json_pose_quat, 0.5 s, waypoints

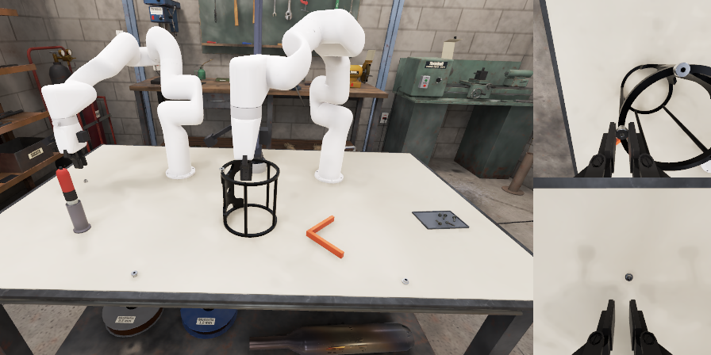R 179 -678 101, 0 3 -100, -100 0 0, 18. L 479 -8 229, 0 0 -100, -100 0 0, 15. Camera 1145 40 559, -89 1 -46, 0 100 3
{"right": {"position": [0.179, -0.678, 0.101], "rotation": [0.008, -0.706, 0.708, 0.010], "gripper": 0.018}, "left": {"position": [0.479, -0.008, 0.229], "rotation": [0.002, 0.708, -0.706, 0.002], "gripper": 0.015}}

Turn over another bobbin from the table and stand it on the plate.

{"right": {"position": [0.164, -0.688, 0.069], "rotation": [0.002, -0.707, 0.708, 0.001]}, "left": {"gripper": 0.000}}
